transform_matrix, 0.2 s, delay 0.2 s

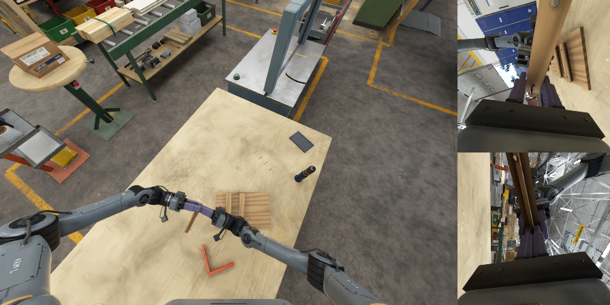R 300 135 165, 38 89 26, -46 -6 89, 5. L 304 145 168, -22 -96 -19, 46 7 -89, 31. Base. Head 0 64. Camera 222 0 931, 44 0 -90, 0 -100 0
right matrix: -0.804 -0.456 0.381 0.300 0.457 -0.065 0.887 0.135 -0.380 0.888 0.260 0.165; gripper: 0.005
left matrix: -0.860 0.460 -0.222 0.304 0.284 0.069 -0.956 0.145 -0.424 -0.885 -0.189 0.168; gripper: 0.031
base: 0.000 0.000 0.000
head: 0.002 1.118

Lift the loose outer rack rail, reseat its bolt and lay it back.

right matrix: -0.805 -0.458 0.377 0.301 0.455 -0.069 0.888 0.136 -0.381 0.886 0.264 0.166; gripper: 0.000
left matrix: -0.860 0.456 -0.230 0.303 0.290 0.067 -0.955 0.145 -0.420 -0.887 -0.190 0.167; gripper: 0.043
head: 0.004 1.118
